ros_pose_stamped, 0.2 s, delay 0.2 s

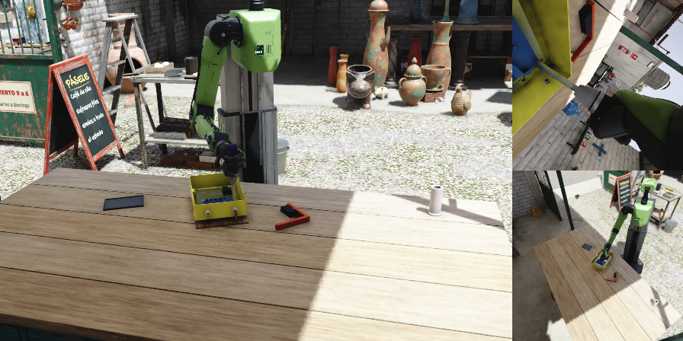R 601 -318 953, 78 -62 -5, 62 78 -7, 0, tips 36 65 102, 19 34 73, 5 34 72, -9 30 67. Base. Camera 2179 -752 1590, -88 30 -37, 34 94 -3
pose: {position: {x: 0.6007, y: -0.3177, z: 0.9529}, orientation: {x: 0.217, y: 0.693, z: -0.249, w: 0.641}}
gripper: {position: 0.0000}
thumb: {thumb_x: 0.0359, thumb_y: 0.0651, thumb_z: 0.1017}
index: {index_x: 0.0191, index_y: 0.0343, index_z: 0.0728}
middle: {middle_x: 0.0052, middle_y: 0.0335, middle_z: 0.0717}
ring: {ring_x: -0.0090, ring_y: 0.0299, ring_z: 0.0672}
base: {forward: 0.0000, left: 0.0000, turn_left: 0.000}

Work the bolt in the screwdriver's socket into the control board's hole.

pose: {position: {x: 0.5920, y: -0.3206, z: 0.9450}, orientation: {x: 0.224, y: 0.682, z: -0.227, w: 0.658}}
thumb: {thumb_x: 0.0338, thumb_y: 0.0710, thumb_z: 0.0981}
index: {index_x: 0.0216, index_y: 0.0453, index_z: 0.0546}
middle: {middle_x: 0.0056, middle_y: 0.0454, middle_z: 0.0571}
ring: {ring_x: -0.0100, ring_y: 0.0428, ring_z: 0.0517}
